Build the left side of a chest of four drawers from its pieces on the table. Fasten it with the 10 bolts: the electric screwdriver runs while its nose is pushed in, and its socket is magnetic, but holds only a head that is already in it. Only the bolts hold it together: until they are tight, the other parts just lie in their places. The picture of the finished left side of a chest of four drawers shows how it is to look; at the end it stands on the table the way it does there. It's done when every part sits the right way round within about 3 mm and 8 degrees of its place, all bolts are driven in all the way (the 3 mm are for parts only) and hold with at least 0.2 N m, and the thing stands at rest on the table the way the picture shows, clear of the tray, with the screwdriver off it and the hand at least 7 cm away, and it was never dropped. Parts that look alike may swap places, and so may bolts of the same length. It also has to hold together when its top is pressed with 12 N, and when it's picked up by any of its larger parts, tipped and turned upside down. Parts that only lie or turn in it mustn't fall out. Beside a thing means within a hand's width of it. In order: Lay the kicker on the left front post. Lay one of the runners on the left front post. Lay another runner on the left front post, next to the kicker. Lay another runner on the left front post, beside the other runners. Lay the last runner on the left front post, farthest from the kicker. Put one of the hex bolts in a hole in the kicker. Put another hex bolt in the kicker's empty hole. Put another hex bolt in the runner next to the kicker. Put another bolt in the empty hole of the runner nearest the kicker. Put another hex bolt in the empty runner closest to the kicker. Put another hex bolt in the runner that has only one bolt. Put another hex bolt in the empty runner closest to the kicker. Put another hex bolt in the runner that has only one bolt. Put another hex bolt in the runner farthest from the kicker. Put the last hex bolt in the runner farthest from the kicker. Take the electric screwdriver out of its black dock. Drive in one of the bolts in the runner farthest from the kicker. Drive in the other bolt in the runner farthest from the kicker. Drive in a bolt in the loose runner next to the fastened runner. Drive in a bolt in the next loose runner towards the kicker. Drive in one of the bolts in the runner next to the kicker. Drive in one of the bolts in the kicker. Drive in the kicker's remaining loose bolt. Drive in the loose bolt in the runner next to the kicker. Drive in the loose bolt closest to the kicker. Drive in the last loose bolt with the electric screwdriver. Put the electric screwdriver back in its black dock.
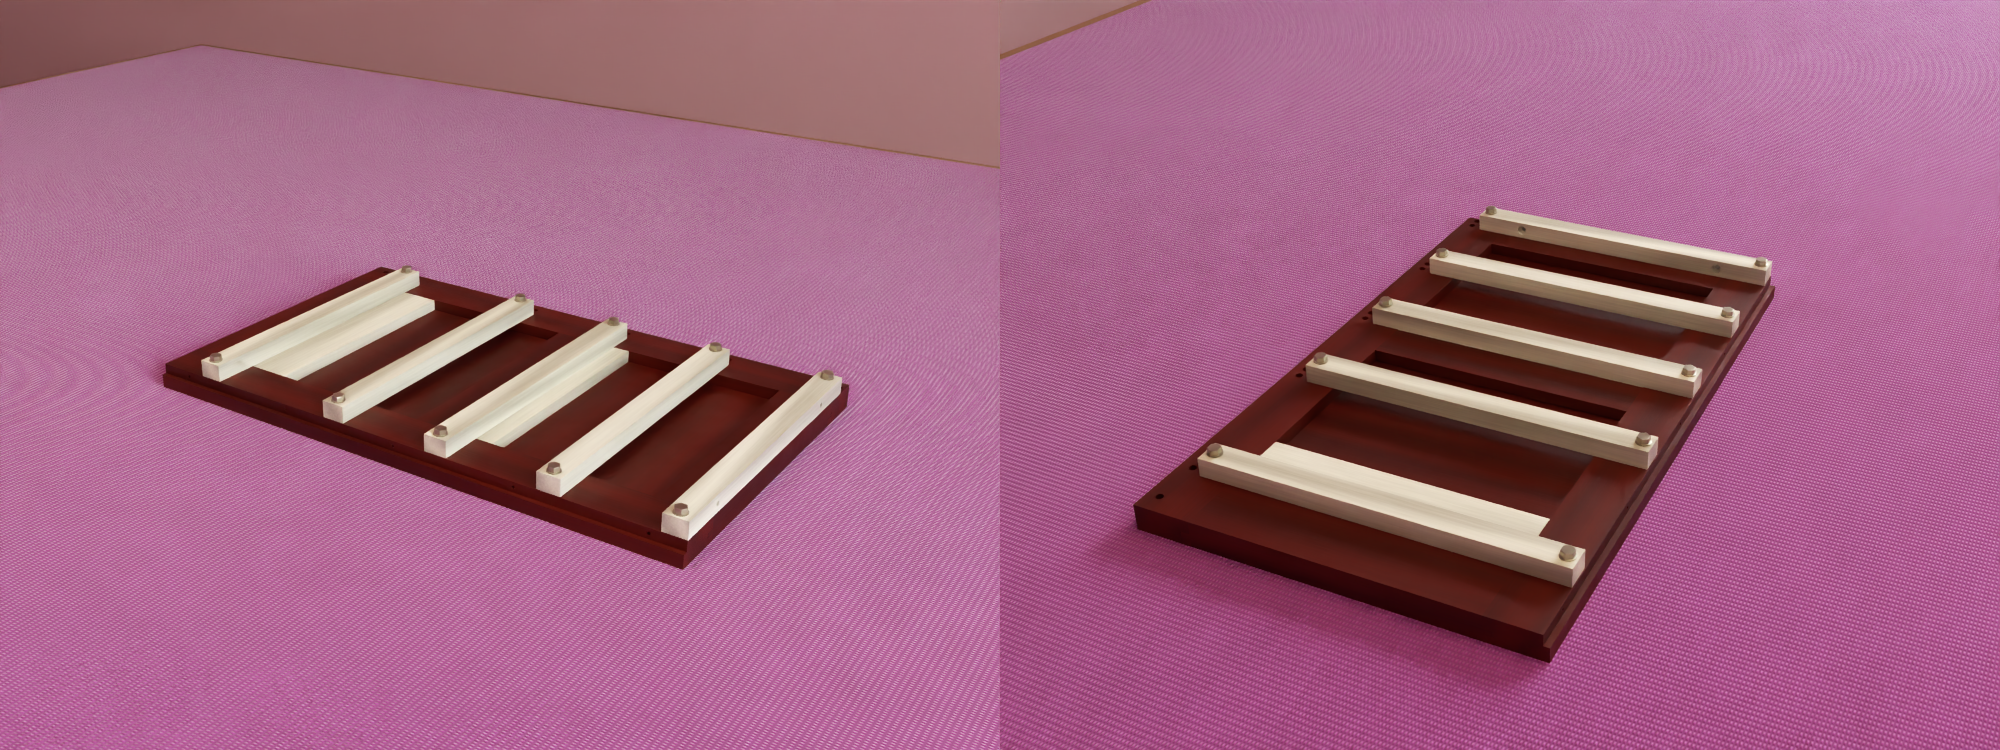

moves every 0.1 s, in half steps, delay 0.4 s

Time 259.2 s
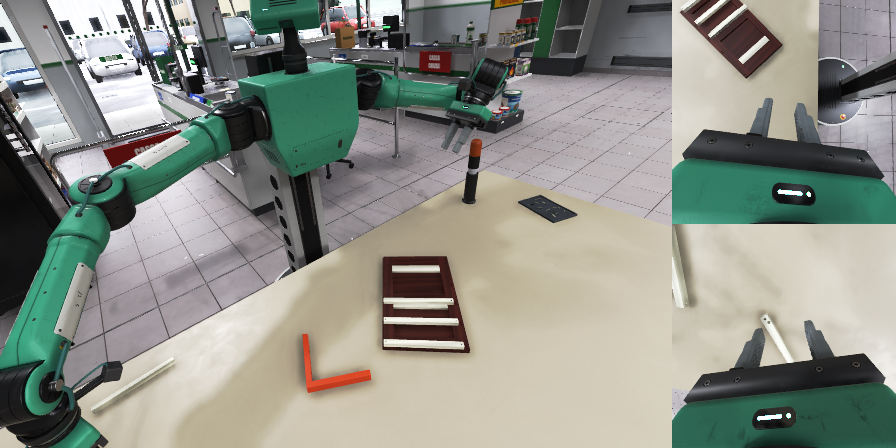C533 R383651311500600500591500458037e371570400 L573593476450582472451500587031e616585576

R499522503500490500500
R501516504
R501508504498500501490
R501504502
R501502502
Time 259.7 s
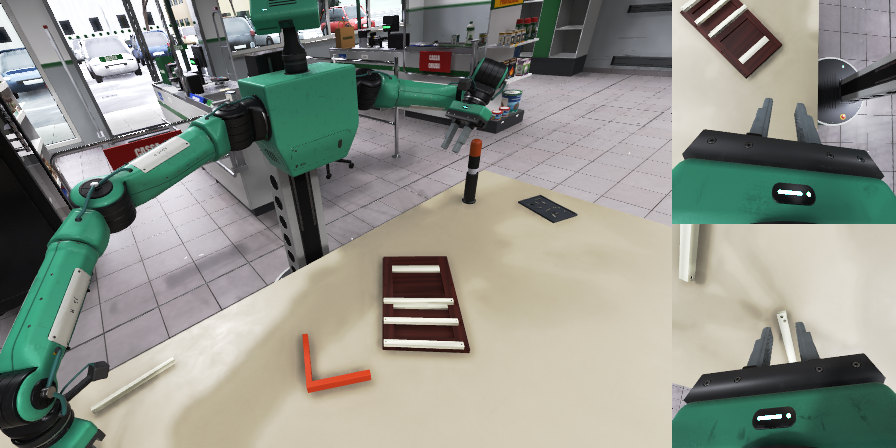C533 R377656312500600500597500477033e370573401 L573593476450582472451500587031e616585576

hold
hold
R501496502500500500478
hold
hold
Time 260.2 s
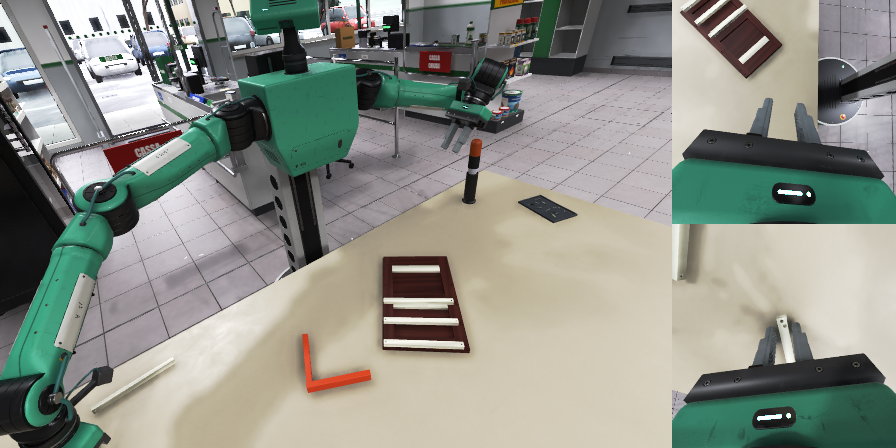C533 R377659312500600500598500479023e371574400 L573593476450582472451500587031e616585576

hold
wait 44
R499482504
R499460504
R507438510504500499500
R522426523509502495500
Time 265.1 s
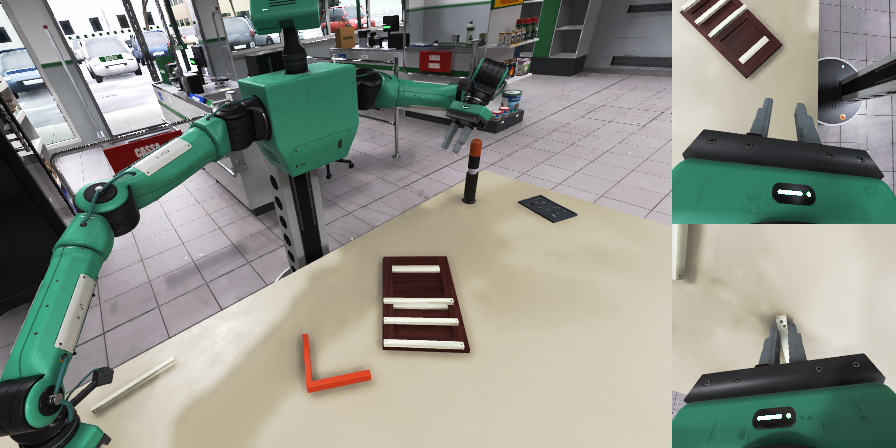C533 R378660312500600500598500479012e372574400 L573593476450582472451500587031e616585576

R542430541515504493500
R559444561520504490500
R572454572522504489500
R576458577522504489500
R576460577522504489500
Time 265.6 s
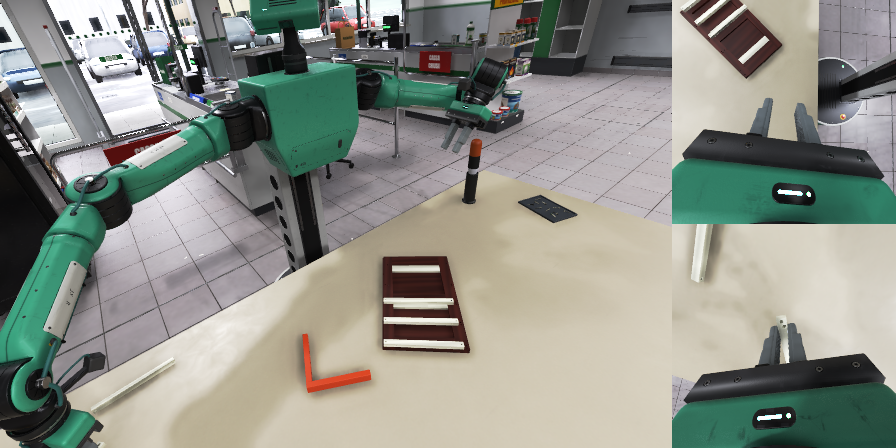C533 R380649314501600503598500478012e367569402 L573593476450582472451500587031e616585576

R576462577524504489500e491488505
R576464577524504489500
R579466578524504489500
R579466578524504489500
R578466576524504489500
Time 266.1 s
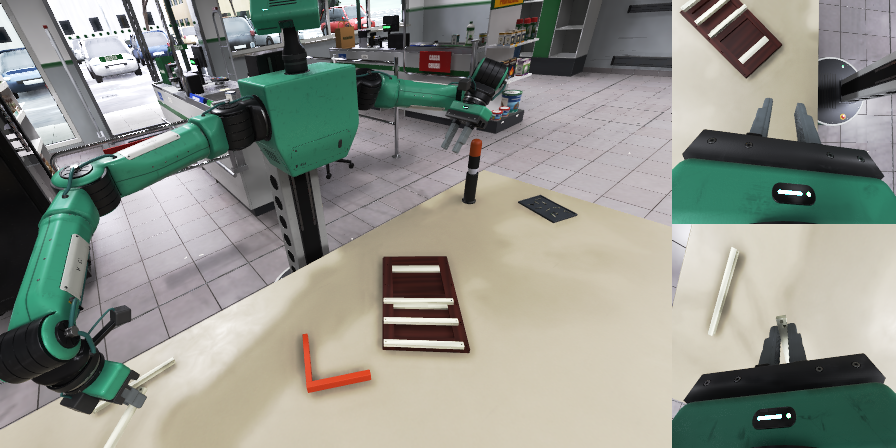C533 R398636332510597520596495474012e360565407 L573593476450582472451500587031e616585575

R581466578524504489500
R581466580524504490500
R579466580524504490500e506494494
R579466578522504489500
R578466576522504489500
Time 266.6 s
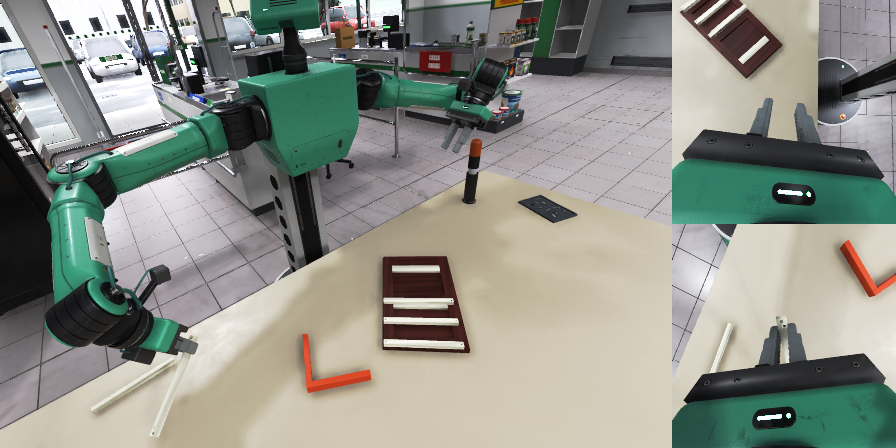C533 R419627351521590539595492469012e358564408 L573593476450582472451500587031e616585575

R579468578524504490500
R579468578524504490500
R579468578524504490500
R577466579524504490500e521500485
R577468579524504490500 L499498503
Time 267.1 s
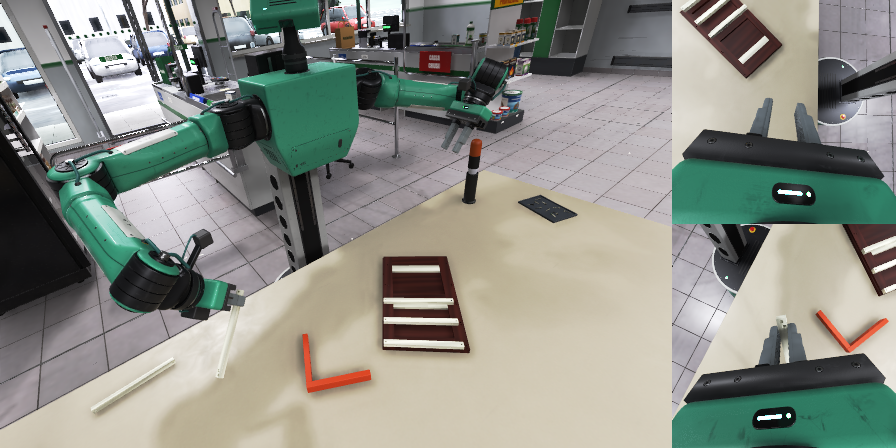C533 R442618374530577557593490464012e359564407 L573593476450582472451500587031e616585576

R578468576524504490500 L487502500495496504500
R578468576522504491500 L467508494486490510500
R579468578522502491500e533504479 L453510491481484514500
R576468577524502490500 L447510491478480517506
R577468574524504490500 L444510488477480520500
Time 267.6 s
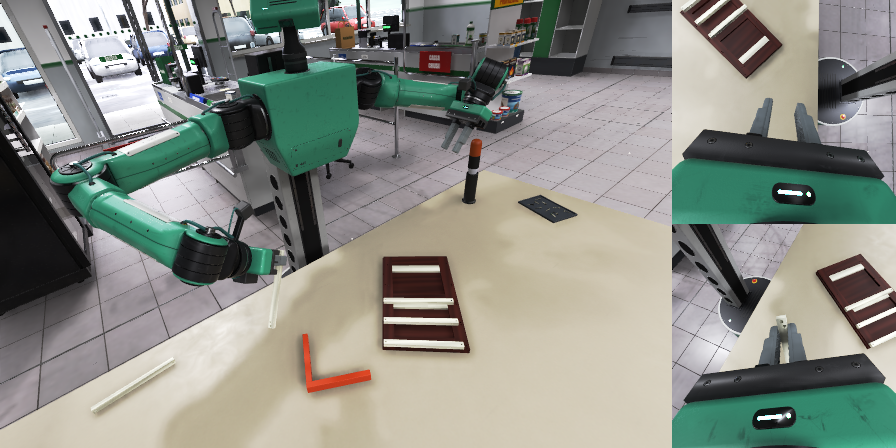C533 R463610394538560570591491459012e364564404 L573593476450581471451500587031e616585576

R577468574524504490500 L443510486477482522500
R577468574524502490500e549510476 L441512487475482522500
R577470574523502493500 L445510485475482520500
R579470578523502493500 L445510485477482522500
R578472576522504491500 L445510484477482522500
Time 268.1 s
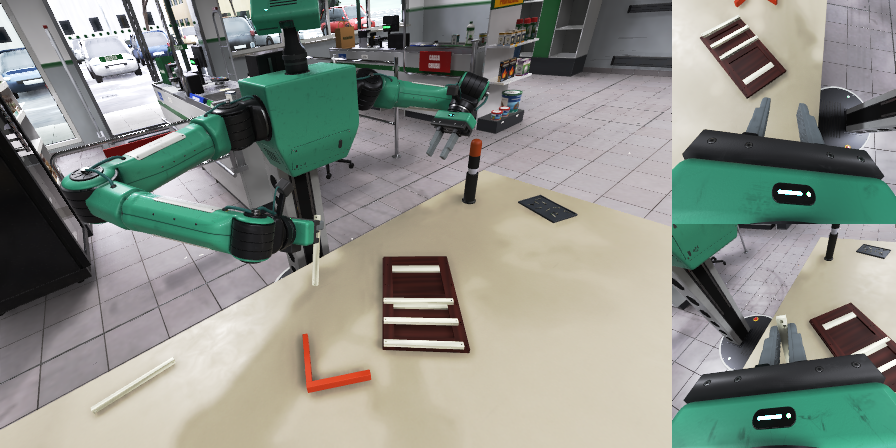C533 R484601414543541580589493455012e373567399 L560596472445566449437507577037e613589586

R577472574524502490500e565524480 L442510482475484522500
R575472573523502493500 L442510482475484522500
R567474569521502494500 L446510481478484524500
R559478561519502494500 L445510479476486524500
R546482548515502495500 L448508474475486522500
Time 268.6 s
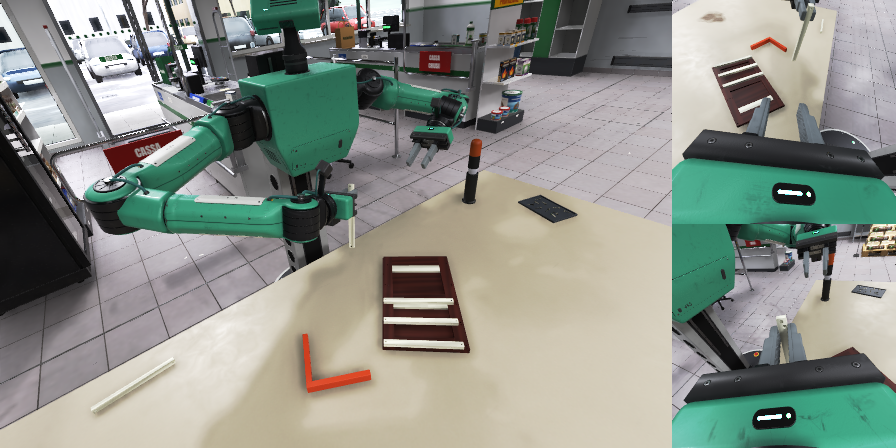C533 R505594434547520586588496453012e389572393 L545600468444542428424508564037e609597592

R537484537511502495500e542518495 L451506469476486524500
R522490523507502496500 L459502462481488519500
R509496510 L467500454487492512500
L474498456494496506500
L479500467
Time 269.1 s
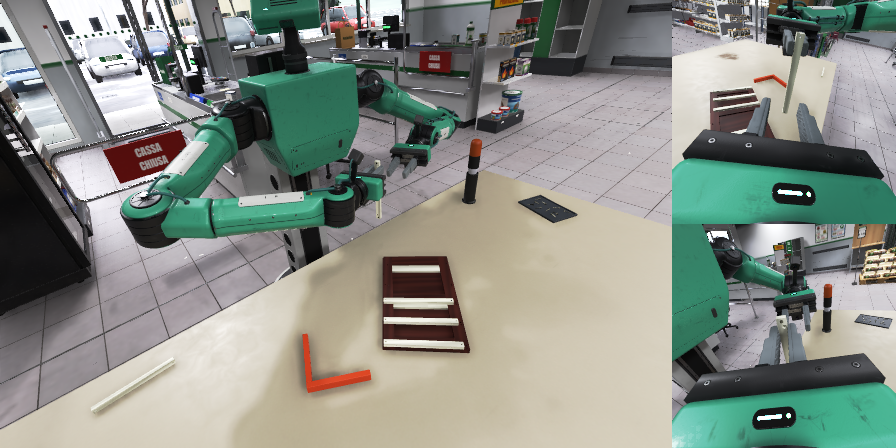C533 R521588449548502588588500452012e404578390 L530602461449512415415503552037e596621588

R499498503 L488498483
L496498495
R499498503 L498500501
hold
hold
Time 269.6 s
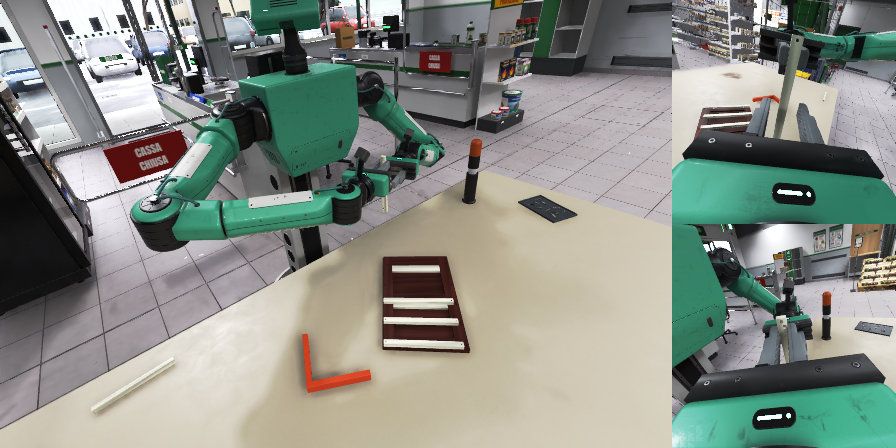C533 R523587451548500588588500452012e405579390 L523603451452501412412499548037e585637578

hold
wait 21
L499498503500500500486
hold
L500498500502502499500
L499498498502502499476
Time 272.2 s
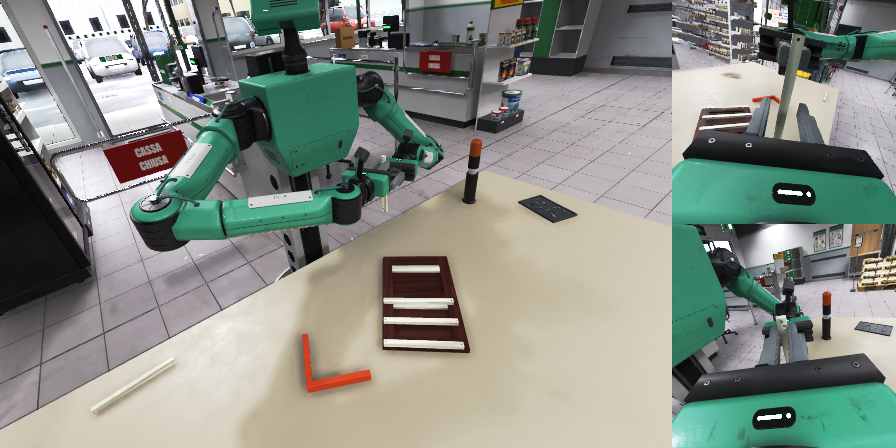C533 R523587451548500588588500452012e405579390 L523603450453501412412500547037e584638577

hold
hold
hold
hold
hold
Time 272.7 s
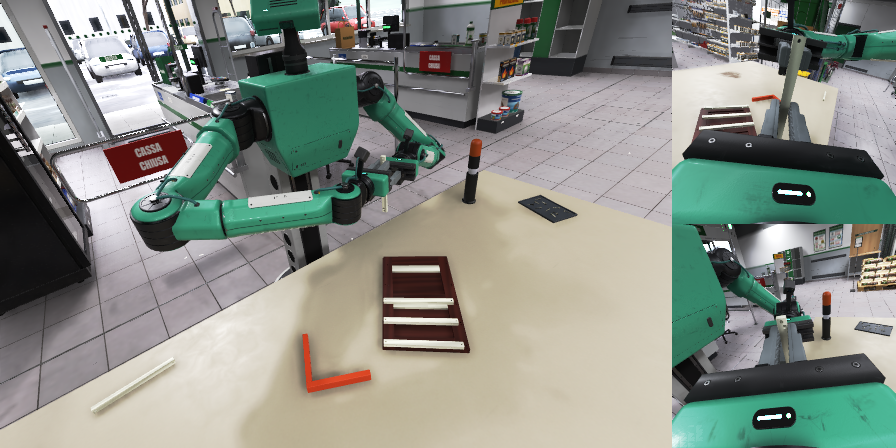C533 R523587451548500588588500452012e405579390 L523603450452502412412499548012e586637576

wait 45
R499498503500498500520
hold
R499498503500500500500
hold
R493498492
R484498476
R475498460 L505496494
